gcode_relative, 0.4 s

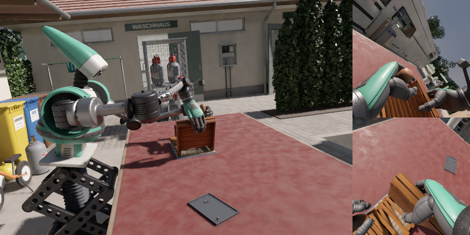R 600 -6 165, 8 45 -89, 32 -85 -40, 62, tips 15 8 124, 21 85 126, 4 85 125, -12 86 122, -28 104 102. L 655 83 206, -21 -98 1, -98 21 0, 16, tips 15 -31 125, 21 -63 126, 4 -62 125, -13 -63 121, -28 -65 109. Base. Camera 359 -1144 481, 12 97 -22, 99 -14 -9

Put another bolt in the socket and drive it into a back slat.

T1 G91 G1 X-43.2 Y-1.8 Z-1.2 A-0.1 B0.0 C-8.5 S62.0
T2 G91 G1 X0.0 Y0.0 Z0.0 A0.0 B0.0 C0.0 S15.7
